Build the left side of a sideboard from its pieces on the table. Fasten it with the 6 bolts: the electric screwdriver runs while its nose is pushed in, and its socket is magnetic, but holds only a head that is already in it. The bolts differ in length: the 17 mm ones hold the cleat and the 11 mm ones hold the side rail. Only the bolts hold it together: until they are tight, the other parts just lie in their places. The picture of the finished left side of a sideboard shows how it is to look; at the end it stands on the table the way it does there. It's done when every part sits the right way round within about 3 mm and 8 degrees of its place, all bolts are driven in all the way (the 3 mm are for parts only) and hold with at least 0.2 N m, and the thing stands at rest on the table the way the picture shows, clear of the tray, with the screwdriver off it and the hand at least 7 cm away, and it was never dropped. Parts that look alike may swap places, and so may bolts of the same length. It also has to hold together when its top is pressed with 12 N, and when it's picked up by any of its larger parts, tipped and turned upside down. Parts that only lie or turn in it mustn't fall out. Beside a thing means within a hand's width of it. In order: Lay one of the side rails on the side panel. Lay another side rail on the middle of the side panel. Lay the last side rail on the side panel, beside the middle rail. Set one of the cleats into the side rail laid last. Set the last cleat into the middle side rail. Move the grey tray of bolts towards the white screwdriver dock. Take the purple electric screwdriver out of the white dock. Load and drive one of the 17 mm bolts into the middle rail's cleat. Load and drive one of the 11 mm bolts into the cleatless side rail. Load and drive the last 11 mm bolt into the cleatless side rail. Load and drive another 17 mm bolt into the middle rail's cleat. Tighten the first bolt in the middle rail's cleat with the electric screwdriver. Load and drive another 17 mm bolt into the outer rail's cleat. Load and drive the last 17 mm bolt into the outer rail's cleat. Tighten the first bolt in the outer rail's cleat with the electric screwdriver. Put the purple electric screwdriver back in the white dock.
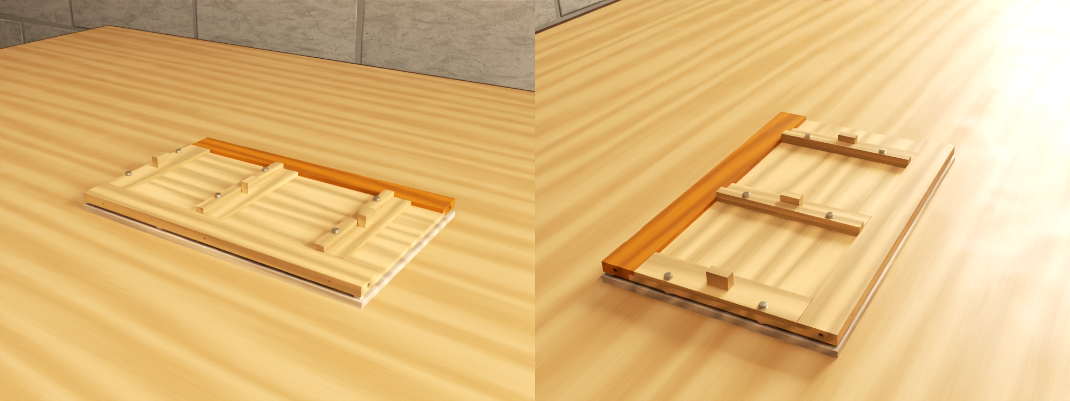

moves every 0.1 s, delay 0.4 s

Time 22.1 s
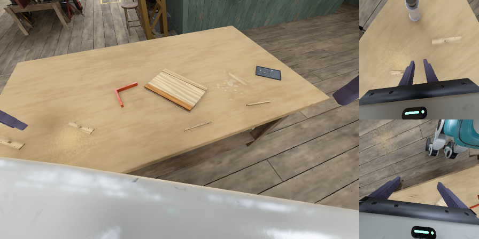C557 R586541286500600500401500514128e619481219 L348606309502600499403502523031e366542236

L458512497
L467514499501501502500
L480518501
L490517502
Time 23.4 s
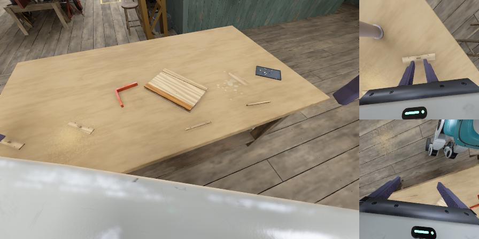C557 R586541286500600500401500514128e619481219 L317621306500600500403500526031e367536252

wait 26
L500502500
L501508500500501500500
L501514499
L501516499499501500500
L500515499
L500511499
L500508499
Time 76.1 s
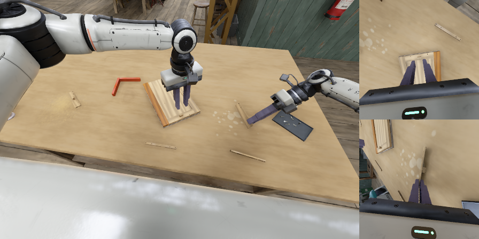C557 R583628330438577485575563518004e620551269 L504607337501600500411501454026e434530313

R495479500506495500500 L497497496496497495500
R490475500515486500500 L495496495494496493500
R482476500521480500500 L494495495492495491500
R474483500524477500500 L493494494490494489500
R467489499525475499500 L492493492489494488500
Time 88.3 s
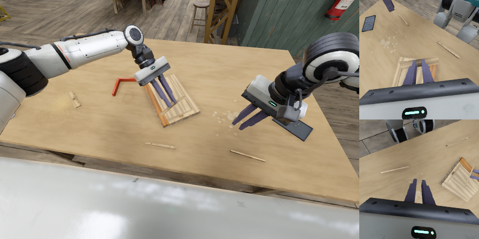C557 R558598308487599510422484561017e630529259 L493608344540586469426510434017e418542309

R526502491496500495500 L497516522514508514500
R519502493 L498515511508505509500
R513502496499500498500 L499512504504502504500
L500507500
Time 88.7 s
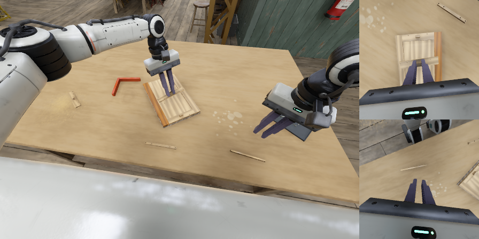C557 R574600302497600503421496561017e634530251 L490613362510599492414505450017e434538313

hold
R500500500
L500500500
hold
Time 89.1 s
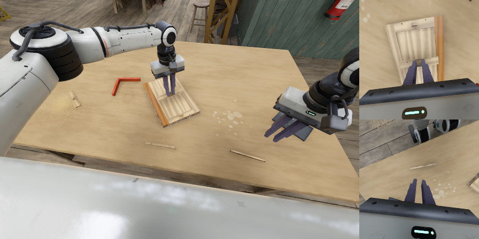C557 R581601300500600500421500561017e635530248 L490618365501600500411501454017e438538314

hold
L500500500500500501500
hold
hold
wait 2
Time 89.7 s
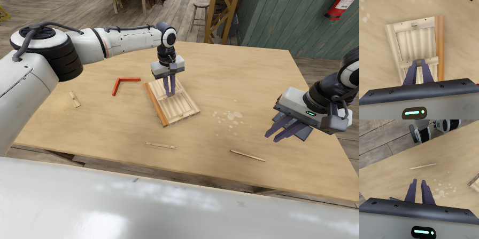C557 R581601300500600500421500561017e635530248 L490618365501600500411501454017e438539314

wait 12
L500501500
L501505498500500499500
L501510497500500498500
L500512498501500498500e495502500
L500510498501500498500
L501506499501500498500
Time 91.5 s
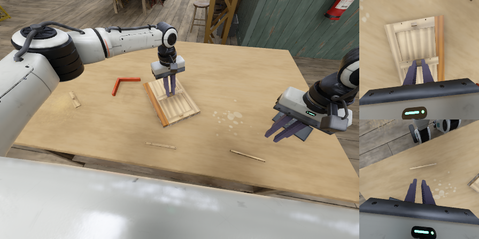C557 R581601300500600500421500561017e635530248 L490619365500600500411500454017e438539314

hold
L500502500500500499500
L500502500
L499502500
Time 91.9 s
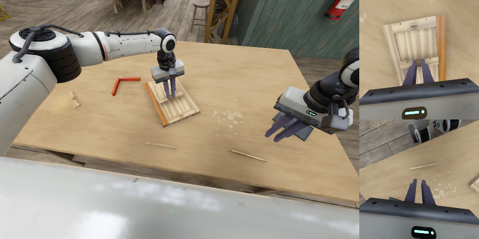C557 R580600300500600500421500561017e635530248 L490623364503600501411504454017e435540313

L499501500
L498501499
hold
L499501499500500502500
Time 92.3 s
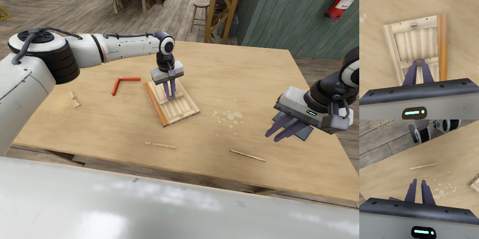C557 R581600300500600500421500561017e635530248 L491624364505600502411505454017e435540313

L499502500499500503500
L499502500498500503500
L499502500499500502500
hold
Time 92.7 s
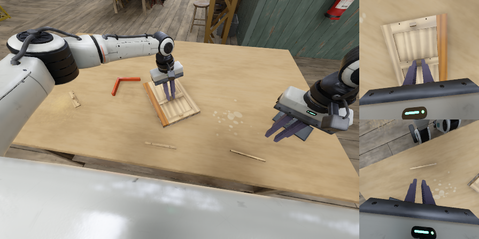C557 R581600300500600500421500561017e635530248 L490624364505600502411505454017e435540313

L499501501500500501500
hold
L499501500
L499501499
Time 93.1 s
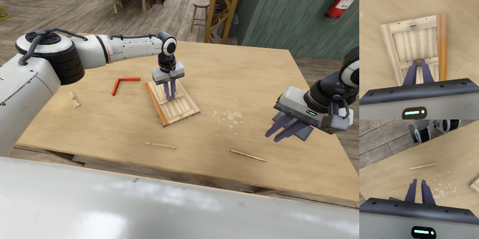C557 R581600300500600500421500561017e635530248 L490625364501600500411501454017e438541314

L500501498
hold
hold
hold
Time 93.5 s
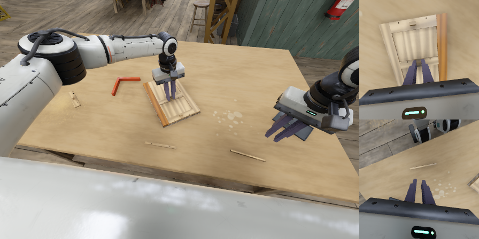C557 R581600300500600500421500561017e635530248 L490625364501600500411501454017e438541314

L499501499
hold
L499502499
hold
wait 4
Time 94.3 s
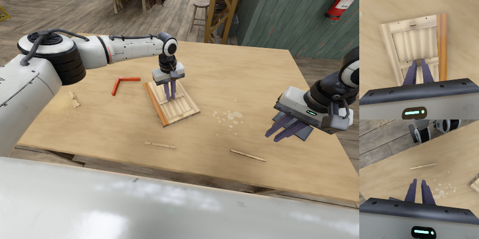C556 R581600300500600500421500561017e635530248 L490625364501600500411501454017e438541314

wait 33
L500501500500500500515
L500500500500500500509
hold
hold
hold
hold
hold
L500495500
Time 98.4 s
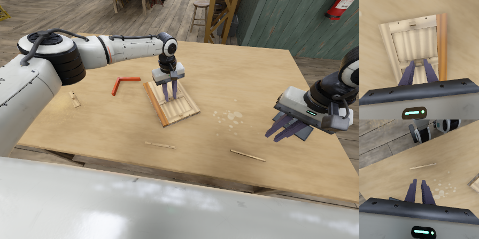C557 R581600300500600500421500561017e635530248 L490625364501600500411501454032e438541314

L501489499
L500481499
L500474499
L500471500
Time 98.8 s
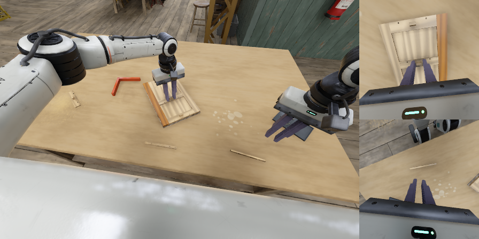C557 R581600300500600500421500561017e635530248 L490625364501600500411501454026e438541314

L500473499
L500478499
L500485500
L500492501e503493500
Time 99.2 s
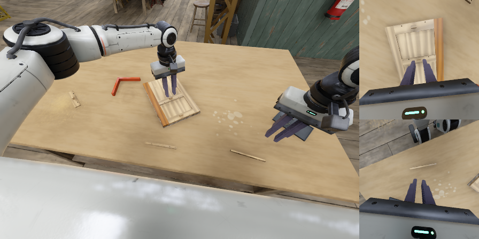C557 R581600300500600500421500561017e635530248 L490614363501600501411501454026e436535314

Re500496501 L500497500
Le502499500
hold
hold
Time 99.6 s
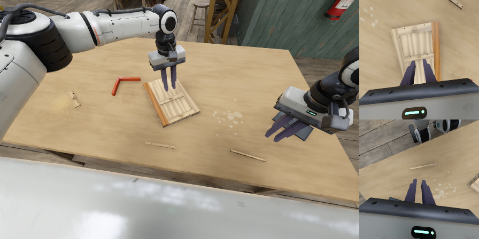C556 R581599300500600500421500561017e635530248 L490605363501600500411501454026e436530314

hold
hold
R501500498500501500500 L503500501500501500500 B500500492
R506500494500502500500 L511500501500502500500 B500500477
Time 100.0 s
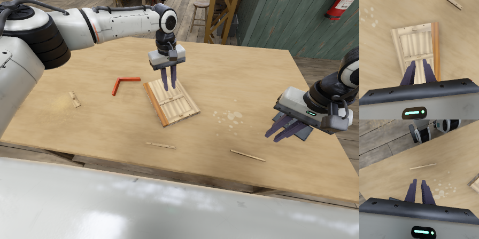C557 R581601300500600500421500561017e635529248 L490607363501600500411501454026e436531314

R513500488500504500500 L523500500500504500500 B500500461
R517500483500506500500 L531500500500506501500 B500500448
R516500482500506500500 L531500500500506501500 B500500439
R512500485500505500500 L525500499500505500500 B500500435
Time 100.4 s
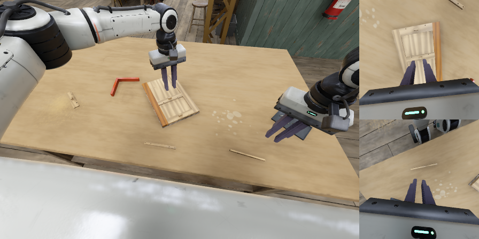C557 R582600299500600500422500563017e636530246 L493607363501600500410501456026e438531314

R508500491 L515500499501503500500 B500500436
B500500442
R497500503499499500500 L494500501501499500500 B500500452
R491500509499497500500 L484500502500497499500 B500500466
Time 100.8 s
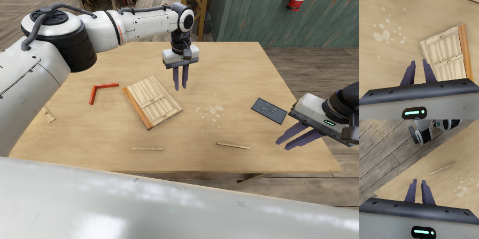C557 R588600292500600500428500569017e638531235 L505607364500600499407500464026e451533314

R486500515500495500500 L474500502500495499500 B500500483
R483500518500494500500 L468500500500494499500
R484500517500495499500 L470500499500494500500
R489500511500496499500 L479500499499496500500
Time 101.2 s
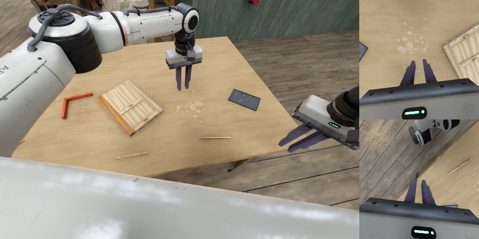C556 R587600293500600500427500568017e638531237 L503607364500600500407500462026e449533314

R495500505 L491500499499498500500
L497500499
R499500501
R500500501
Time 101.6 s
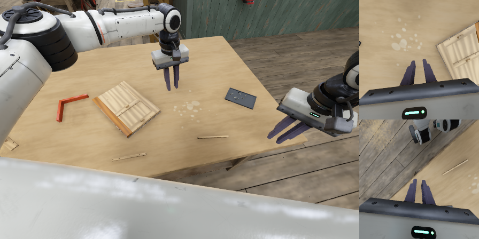C557 R581600299501600500422501562017e635530247 L491607363501600500411501455026e437532314

hold
hold
hold
hold
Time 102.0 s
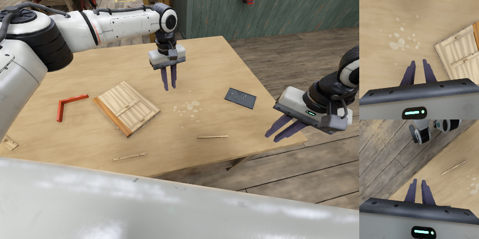C557 R580600300501600500421501562017e635530248 L490607363501600500411500455026e436532314

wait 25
L497500499500500500505
L490501497500501500500
L481501494500502500500
L470500490500504500500
L461500488500506500500
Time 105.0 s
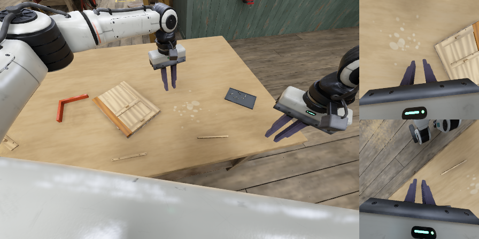C557 R581600300501600500421501562017e635530248 L490607363500600500411500455026e435532314

L455501486500507500500
L453502485499507500500e456497484
L453502484499507500500
L452502483499508500500
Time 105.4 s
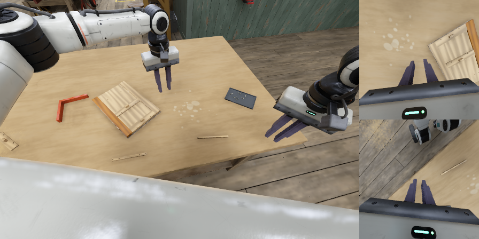C557 R581601300500600500421500562017e635530248 L480607360500600500409500459031e421532311

L451502484499508500500
L451501486500507500500
L451499486500507501500
L451498485499507501500e470497472
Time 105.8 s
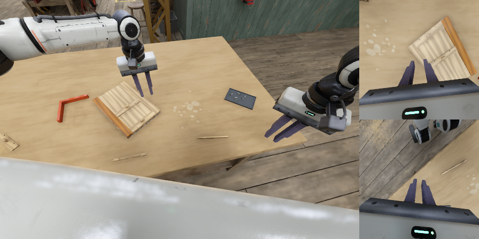C556 R581601300500600500421500562017e635530248 L459608353501600500405501470031e401532302

Re500502500 L451500485499507500500
L452503484499508500500e474501469
Re500503500 L452504484499508501500
L452503485500507501500
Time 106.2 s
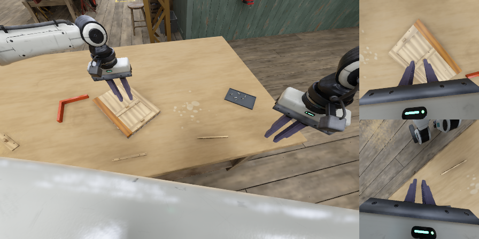C557 R581601300500600500421500562017e635530248 L437609346501600501402501481031e386533289

L452504484500507500500
L453502486500507500500
L453502486500507501500
L453503486500508501500
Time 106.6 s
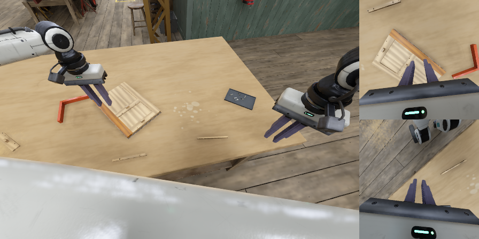C556 R581601300500600500421500562017e635531248 L415610339501600500400501493031e375534274

L453504486500508501500
L453503486500507500500
L453502485499507500500
L453502484500508501500
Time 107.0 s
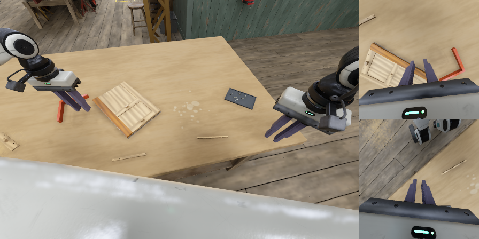C557 R581601300500600500421500562017e635531248 L394610332501600500400501504031e369535261

L453502484500508501500
L452502484500507501500e497504484
L452501483500507500500
L452499483500508500500
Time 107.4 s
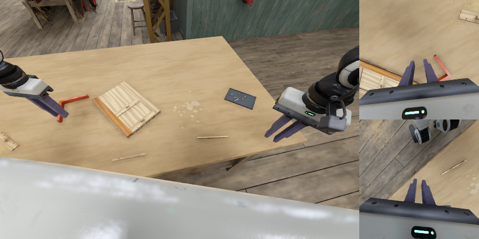C557 R581601300500600500421500562017e635531248 L373612325501600499401501516031e367535250

L453498484500508501500
L453498485500507501500
L451499486500507501500
L451501487500508501500
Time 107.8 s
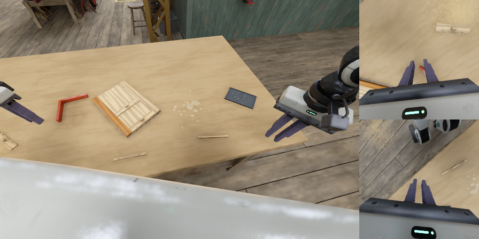C557 R581600300500600500421500562017e635530248 L351611318501600500404501527031e366535244

L454502486500507501500
L462506488500506501500
L475513492500506501500
L486516497500504501500
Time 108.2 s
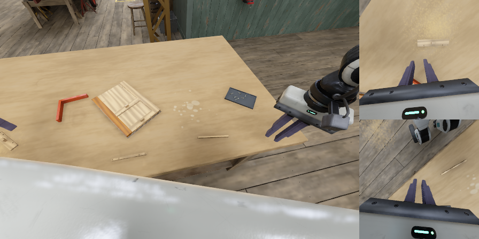C556 R581600300500600500421500562017e635530248 L330611311501600500408501538031e366535246

L494515500500502501500
L498510501
L499505501
L500501500500500501500
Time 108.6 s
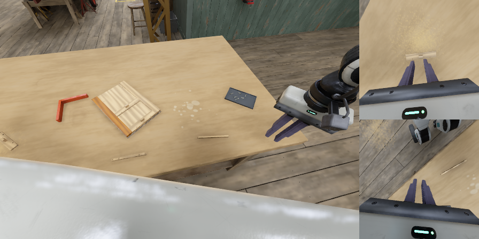C557 R581600300501600500421500562017e635530248 L316614306501600499412502547031e367536253

hold
hold
L500500501
hold
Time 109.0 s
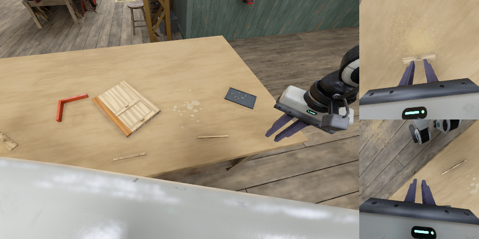C557 R581600300501600500421501562017e635530248 L314618306501600499412501548031e367537254

hold
hold
hold
hold
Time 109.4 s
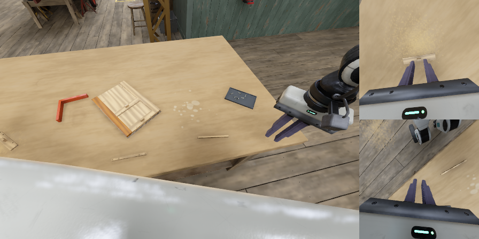C557 R581600300501600500421501562017e635530248 L314618306500600500412500548031e367536254

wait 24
L500501500
L500508500
L500515499500499500500
L500517500500498500500
L499516500
L500513501
L500509500
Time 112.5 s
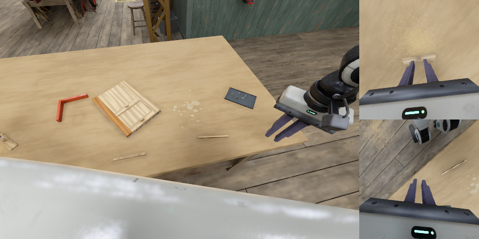C557 R581600300501600500421501562017e635530248 L315621306500600500412500547031e367537255

L500507500
L500506501
hold
hold
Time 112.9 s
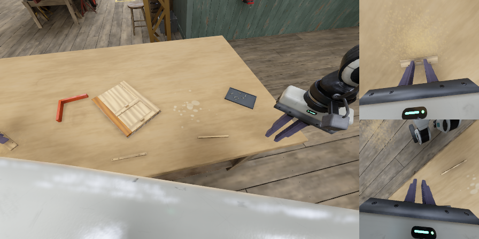C557 R581600300501600500421501562017e635530248 L314627306500600499411500546031e368539257

hold
hold
hold
hold
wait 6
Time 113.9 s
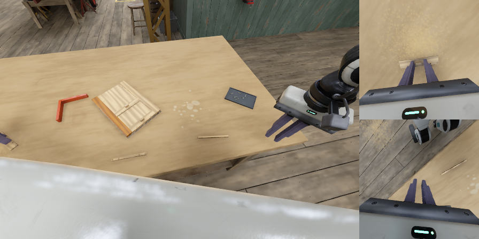C557 R581600300501600500421501562017e635530248 L314629307500600500411500546031e369540258

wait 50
L500500500500500500469
hold
hold
hold
hold
hold
hold
hold
L500498500
L501491500
L504484502500503500500
L512477507500510500500
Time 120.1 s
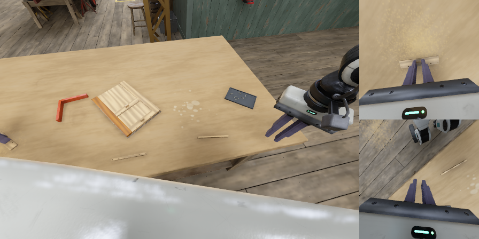C557 R581600300501600500421501562017e635530248 L314629307500600500411500546017e369540258

L522477514500516500500
L533487520500519500500
L540496524499520499500
L542498524499520499500
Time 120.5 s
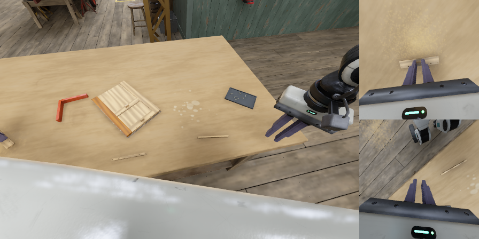C557 R581600300501600500421501562017e635530248 L317622308500600500415500552017e367537254

L542498525500520499500
L542497526500520499500
L543496526500520499500
L543497525500520500500
